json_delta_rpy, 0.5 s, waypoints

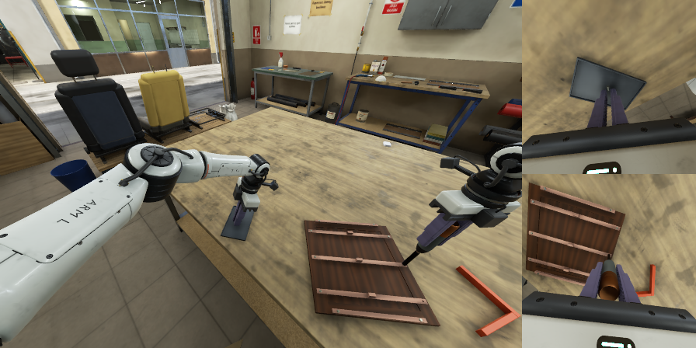R 491 -378 918, 1 1 -100, 24 -97 0, 30. L 545 192 778, -17 30 -94, -87 -49 0, 9. Base. Camera 153 18 1344, 77 15 -62, 20 -98 0

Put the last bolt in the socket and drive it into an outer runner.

{"right": {"position": {"x": -1.8, "y": -0.4, "z": -7.0}, "rotation": {"roll": -0.1, "pitch": 0.6, "yaw": 0.0}, "grip": 0.00}, "left": {"position": {"x": -0.2, "y": 1.3, "z": 1.9}, "rotation": {"roll": -7.0, "pitch": -3.9, "yaw": 0.3}, "grip": 0.08}}
